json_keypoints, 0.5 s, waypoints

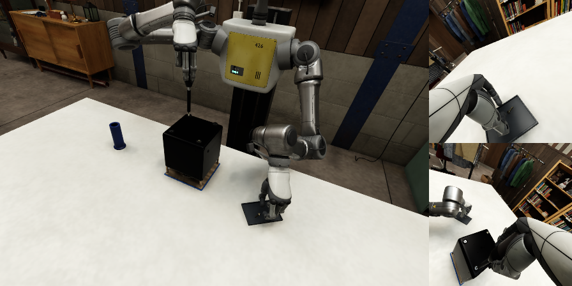R 543 -64 343, 0 -1 -100, 87 50 -1, 27, tips 15 27 134, 25 70 136, 6 70 135, -12 47 60. L 672 279 31, 7 -12 -99, -84 -54 0, 6, tips 17 -35 122, 18 -67 124, 7 -47 80, -11 -44 71. Base. Camera 1117 276 599, -73 -30 -62, -43 90 7
{"right": {"points": [543.8, -62.8, 463.1, 523.2, -75.9, 343.3, 563.6, -52.6, 342.9], "thumb": [14.7, 27.3, 134.1], "index": [25.2, 69.9, 135.7], "middle": [6.4, 70.2, 135.3], "ring": [-11.6, 47.1, 60.0]}, "left": {"points": [663.1, 293.1, 150.1, 660.9, 272.1, 31.2, 682.9, 286.3, 31.2], "thumb": [17.0, -34.7, 122.3], "index": [18.5, -67.2, 123.8], "middle": [6.7, -46.9, 79.9], "ring": [-10.7, -43.6, 71.3]}, "base": [0.0, 0.0, 0.000]}

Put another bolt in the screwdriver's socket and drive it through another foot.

{"right": {"points": [542.0, -62.5, 462.2, 527.8, -71.9, 342.4, 555.5, -55.9, 342.1], "thumb": [21.7, 57.2, 124.1], "index": [23.4, 54.6, 130.5], "middle": [5.9, 55.3, 128.4]}, "left": {"points": [663.0, 293.1, 150.2, 660.9, 272.1, 31.3, 682.8, 286.2, 31.3], "thumb": [16.8, -34.6, 122.3], "index": [18.0, -67.2, 124.1], "middle": [6.7, -47.0, 80.2], "ring": [-10.7, -43.3, 71.0]}}
